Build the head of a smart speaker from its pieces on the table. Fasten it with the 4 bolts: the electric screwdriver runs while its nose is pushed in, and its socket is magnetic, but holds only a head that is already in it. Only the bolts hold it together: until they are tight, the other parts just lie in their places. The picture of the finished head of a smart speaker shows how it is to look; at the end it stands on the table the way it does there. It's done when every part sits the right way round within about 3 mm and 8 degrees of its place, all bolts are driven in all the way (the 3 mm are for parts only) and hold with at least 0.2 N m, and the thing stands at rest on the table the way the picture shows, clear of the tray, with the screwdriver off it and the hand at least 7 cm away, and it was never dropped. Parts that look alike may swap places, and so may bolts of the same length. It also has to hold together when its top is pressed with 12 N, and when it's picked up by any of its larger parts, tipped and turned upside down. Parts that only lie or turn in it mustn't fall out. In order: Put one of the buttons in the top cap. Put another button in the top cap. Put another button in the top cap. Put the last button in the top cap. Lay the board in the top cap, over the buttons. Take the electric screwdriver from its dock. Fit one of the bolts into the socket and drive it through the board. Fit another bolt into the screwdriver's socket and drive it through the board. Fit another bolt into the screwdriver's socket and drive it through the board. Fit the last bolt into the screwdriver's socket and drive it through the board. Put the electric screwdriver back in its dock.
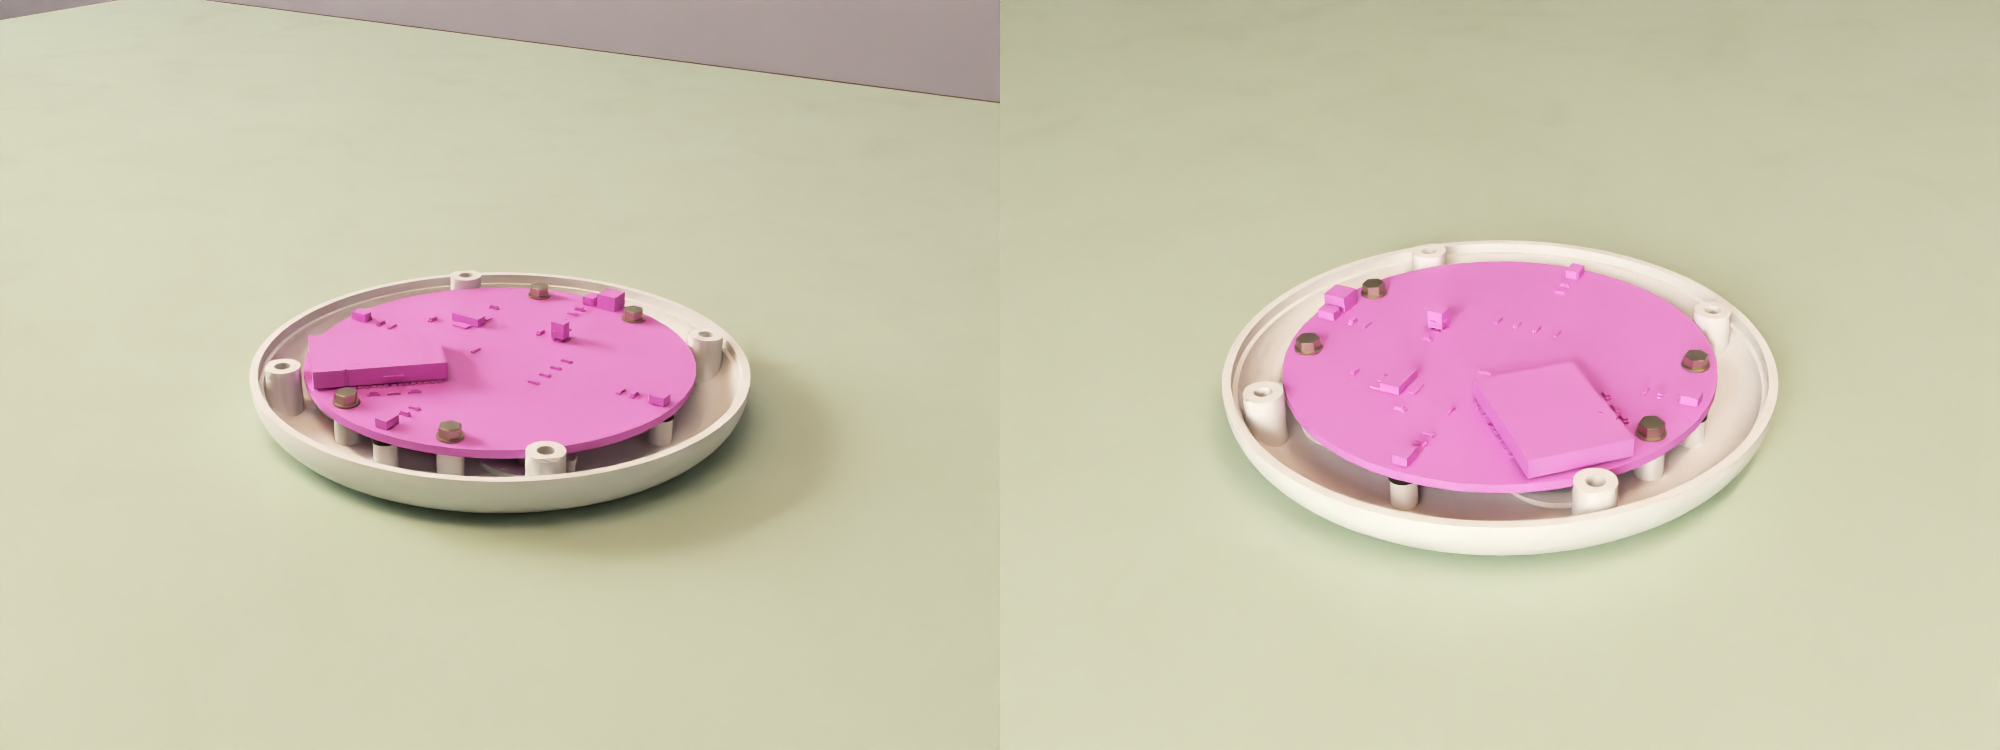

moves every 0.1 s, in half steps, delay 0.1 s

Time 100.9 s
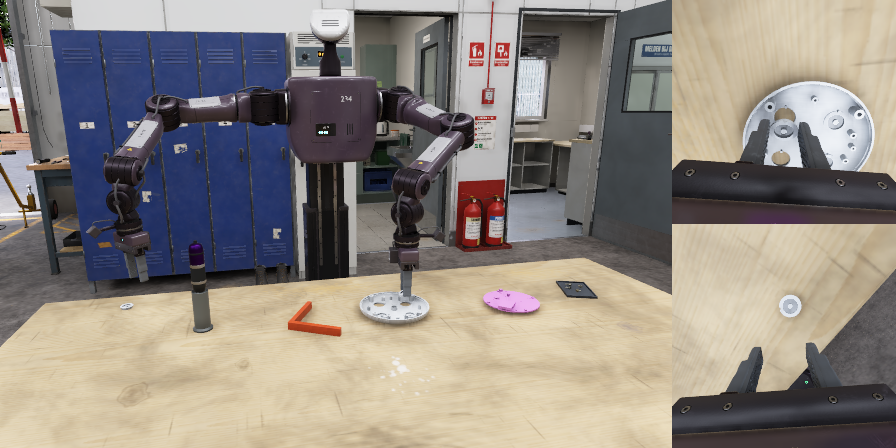C514 R364611547504600500424502565050e372500609 L546620538500600500501500400032e589517589

R500514500
R503502502
hold
R500496503500500500495
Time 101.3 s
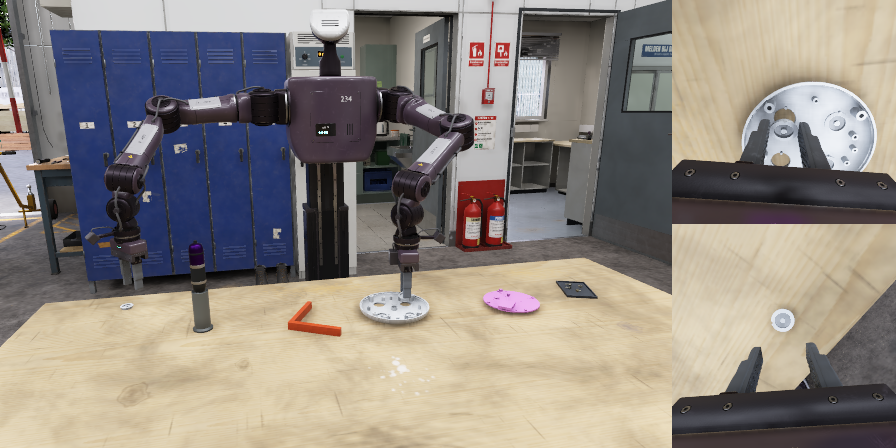C514 R361615547500600500422500563053e373501607 L546621538500600500501500400032e589517589

hold
hold
R503498502500500500505
hold
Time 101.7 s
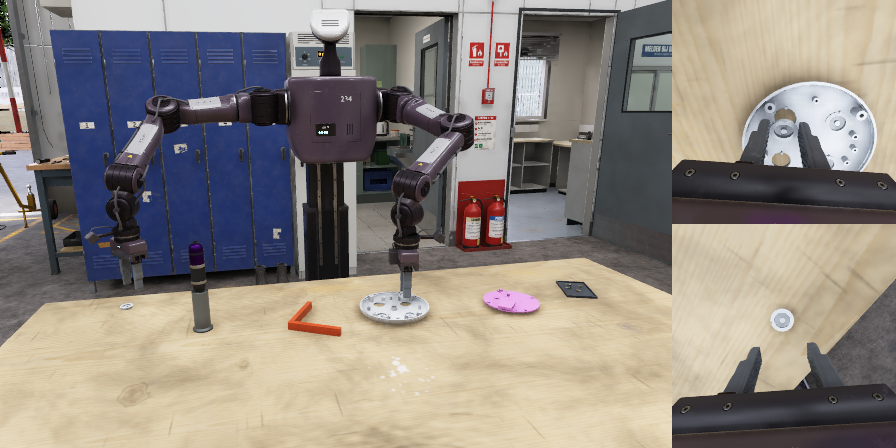C514 R361615547500600500422500563048e373501607 L546621538500600500501500400032e589517589

hold
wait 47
L502500501
L503506502
L503512502
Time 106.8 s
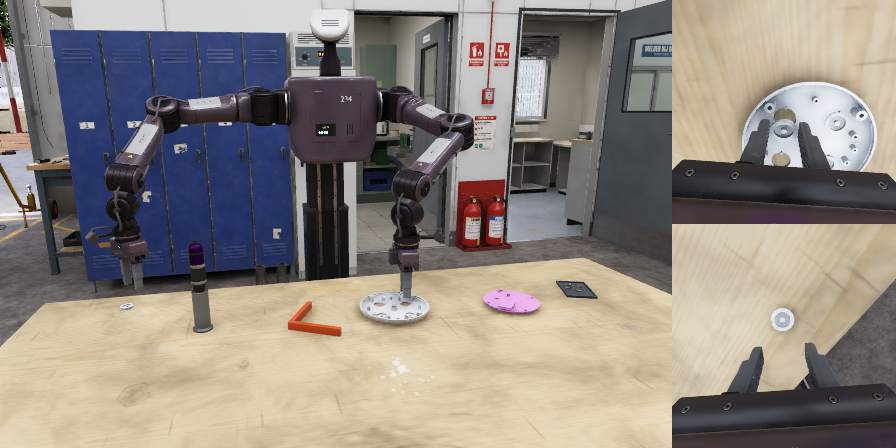C514 R361615547500600500422500563048e373501607 L546621538500600500501500400032e589517589

L503512502
L504510501
L504508501
R502498501500502500500 L502506501
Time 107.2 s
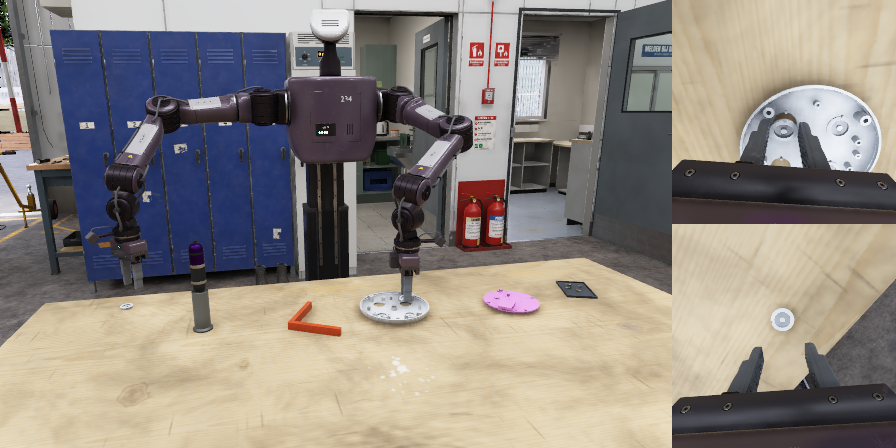C514 R361615547500600500422500563048e373501607 L547624538500600500501500400032e588519589

R500500500499510502500 L499504502
R498502499502522504500 L499504502
R498506499504536508500 L500504503
R498508496504552511500 L500504503
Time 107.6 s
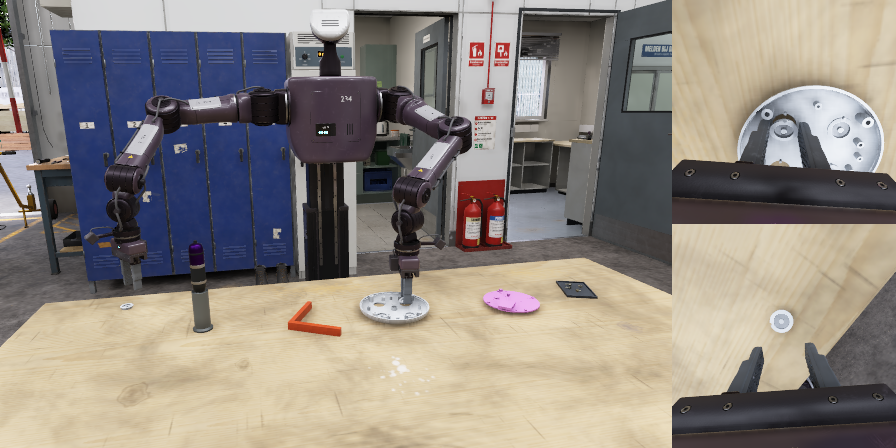C514 R361615546499600501428499569048e374501606 L546625538500600500501500400032e587519589

R498512493503566515500 L500504503
R496514492502574517500
R496514492500578520500 L500502503
R493514492498578522503 L498502503500500500508
